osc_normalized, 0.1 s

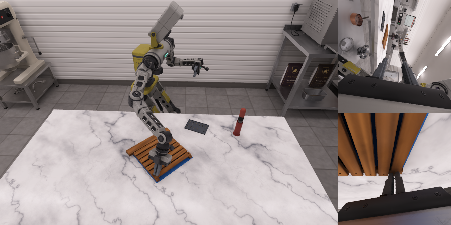R 318 -773 39, -9 -47 -88, 98 -18 0, 6. L 309 142 140, 0 -100 1, 0 1 100, 40. Base. Camera 585 -1324 987, -25 72 -65, 95 31 -1

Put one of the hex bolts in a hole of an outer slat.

[-0.004, 0.005, -0.001, 0.000, 0.000, 0.000, 0.99, 0.000, 0.000, 0.000, 0.000, 0.000, 0.000, 0.27, 0.000, 0.000, 0.000]
